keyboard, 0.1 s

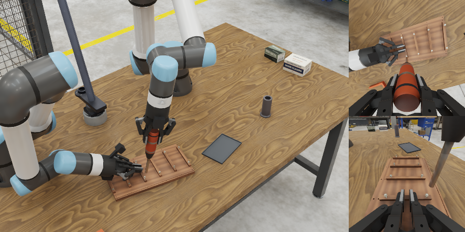R -171 1097 1060, 79 49 36, 41 0 -91, 10. L -96 922 1030, -19 98 -4, 97 20 17, 37. Camera 1140, -2 63 78, 100 2 0

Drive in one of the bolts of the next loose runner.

L> a1 f5 x37
